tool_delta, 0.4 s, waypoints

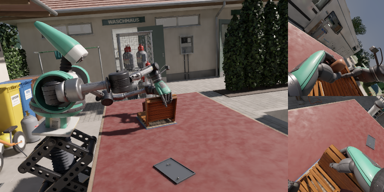R 107 320 1186, -1 93 38, 53 33 -78, 0, tips 26 43 125, 20 66 122, 4 49 125, -12 53 120, -28 103 103. L 112 283 1316, 0 -1 -100, -100 -1 0, 20, tips 14 -27 125, 21 -63 126, 4 -63 125, -13 -63 122, -27 -70 110. Base. Camera 481, -2 22 97, 100 9 0

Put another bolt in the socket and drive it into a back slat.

R500500501495499500500t497545472i500490498m502485493r500500500l500500500 L500500499500500499485t501496500i500500499m500500500r500500500l500505500 B500500500
